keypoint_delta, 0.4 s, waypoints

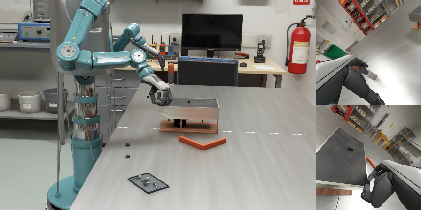R 21 453 1632, 4 100 -3, 82 -5 -57, 4, tips 18 33 106, 18 59 108, 7 45 63. L -26 381 2118, 0 100 0, -98 0 -18, 96, tips 15 12 123, 21 -106 124, 4 -106 125. Base. Camera 1323, 0 26 96, 100 -2 0

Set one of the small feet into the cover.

R499502501497500502504499497t500499500i500501501m500500500 B500500500
